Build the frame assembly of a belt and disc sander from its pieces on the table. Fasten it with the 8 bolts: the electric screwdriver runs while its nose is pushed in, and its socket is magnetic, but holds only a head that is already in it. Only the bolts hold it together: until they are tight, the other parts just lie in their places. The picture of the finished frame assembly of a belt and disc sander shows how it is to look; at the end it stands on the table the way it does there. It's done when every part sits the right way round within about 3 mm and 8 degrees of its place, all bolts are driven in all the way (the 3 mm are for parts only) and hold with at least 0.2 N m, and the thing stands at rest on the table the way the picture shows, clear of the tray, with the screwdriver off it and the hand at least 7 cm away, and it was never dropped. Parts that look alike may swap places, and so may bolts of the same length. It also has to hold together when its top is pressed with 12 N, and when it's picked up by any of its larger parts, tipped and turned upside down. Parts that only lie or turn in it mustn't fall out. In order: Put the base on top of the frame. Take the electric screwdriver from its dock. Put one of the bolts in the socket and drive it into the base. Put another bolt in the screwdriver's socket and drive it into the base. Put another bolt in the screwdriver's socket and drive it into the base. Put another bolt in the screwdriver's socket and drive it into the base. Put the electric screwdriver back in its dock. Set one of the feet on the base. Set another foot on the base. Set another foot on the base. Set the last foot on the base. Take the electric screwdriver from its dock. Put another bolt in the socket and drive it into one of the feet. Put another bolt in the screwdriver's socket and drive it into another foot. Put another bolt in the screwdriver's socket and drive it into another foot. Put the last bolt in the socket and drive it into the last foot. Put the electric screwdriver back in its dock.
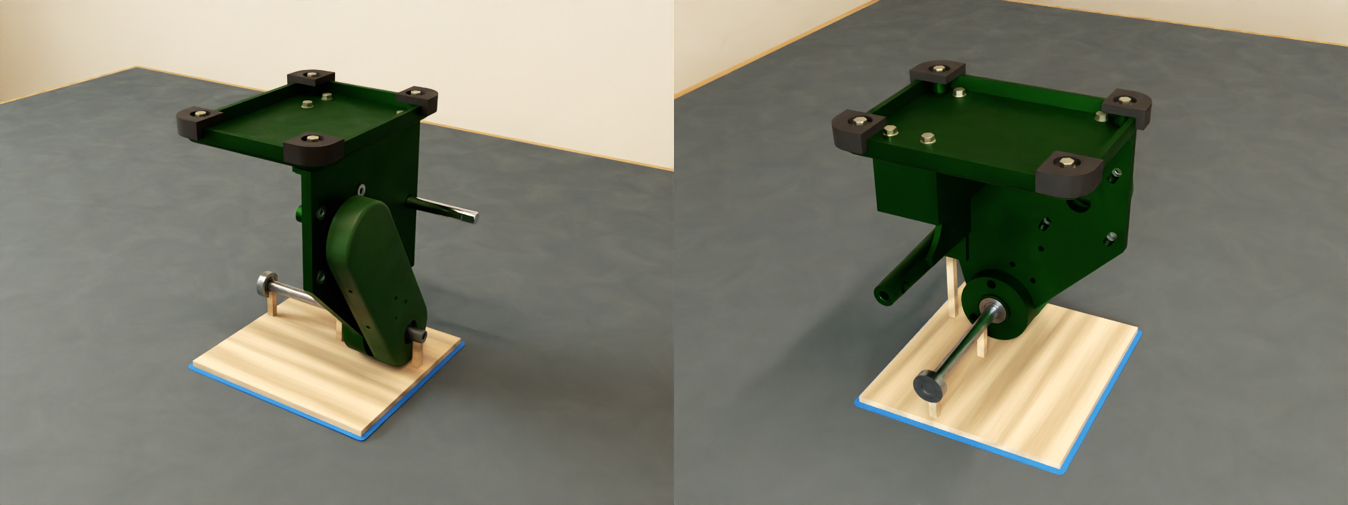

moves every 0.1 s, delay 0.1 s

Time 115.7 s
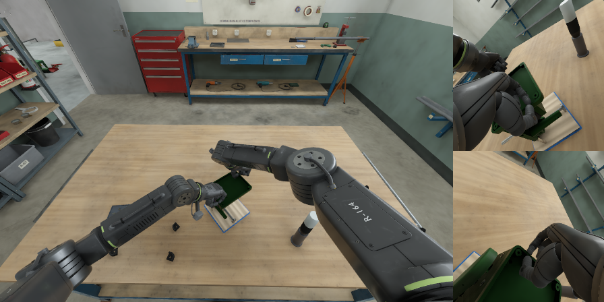C543 R514652366495599489580511559000t514531589i515550592m505537556r492535549l482534545e546575306 L493650335513599502420511441000t514468590i516455591m505463556r492465550l482466545e412611273

Rt500495501i499504500r500499505l500499503 Lt501497499
Rt500493501i499505500m500500504l500499503
Rm500500503r500500503
Rl500500502
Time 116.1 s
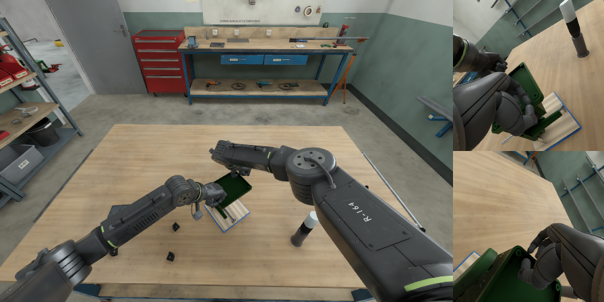C543 R514652366495599489580511559007t514525590i515554592m505537561r492534554l482533549e546575306 L493650335513599502420511441000t515467590i516454591m505463556r492465550l482466545e412611273

hold
R501498498
Rt500504500i501495500m500500501r500500501
R501498499t500502499i500498499m499500500r500499500 Li500502499
R501498499t500503499i500497499m500500498r500500498l500500498
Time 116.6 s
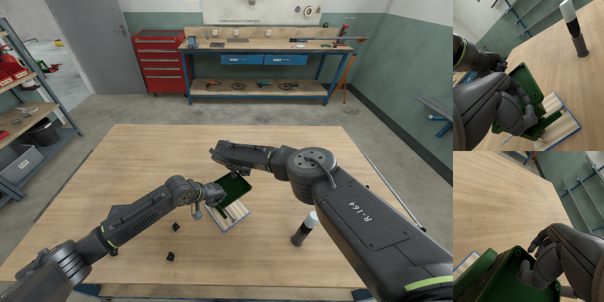C543 R514652366495599489580511559005t514526590i515552592m505536562r492534555l482533550e546575306 L493650335513599502420511441000t515467590i516454591m505463556r492465550l482466545e412611273

Rt500503499i500498499m500500497
Rr500500497l501500498
Rm500500497r500500498l501500498
Rt500501500i500498500r500500498
Rt500501500m500500497r500500498l500500498
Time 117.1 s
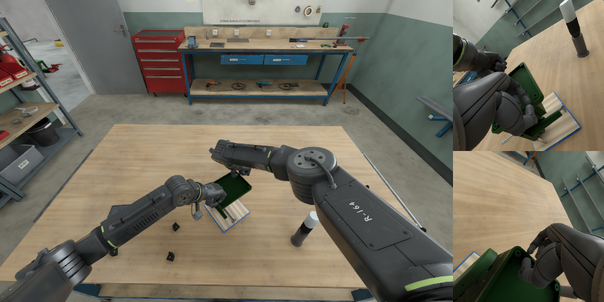C543 R514651366495599489580511559001t515529589i515550591m505536558r492534552l483533547e546575306 L493650335513599502420511441000t515467590i516454591m505463556r492465550l482466545e412611273

Rt500502500r500501498
Ri500498500m500501498l500501499
Rt500502500m500501499l500501499
Rt500502500
Ri500498499
Rt500502499
Ri500498499 Lt500497499
Rt500501500
hold
Ri500498499
Rt500501500
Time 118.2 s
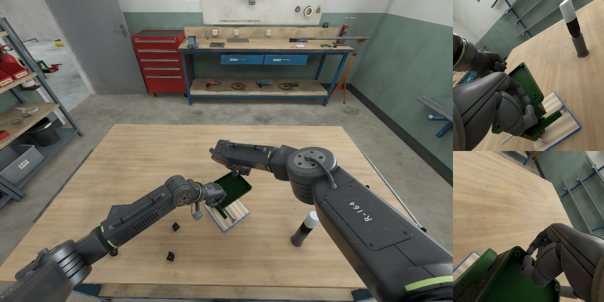C543 R514651367495599489580511559000t515533589i516547591m505537555r492535550l482534545e546575306 L493650335513599502420511441000t514467590i516455591m505463556r492465550l482466545e412611273

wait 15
R500499499
R500499500 L501500500
R500500501 L501500501
R500500501i500498500e496508498 L501500502
L501500502500499500500
Rt500501500i500498500
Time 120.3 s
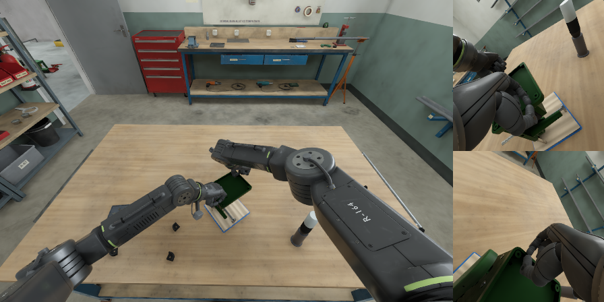C543 R513652367495599489580511559000t515534589i516547591m505537555r492535550l482534545e545576306 L493650336513599502420511441000t515468590i516455590m505463556r492465550l482466545e412611273

hold
Ri500497499
Rt500502499
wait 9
R501500499 L501499500
R501500500
R501500501e495506498 L501499501
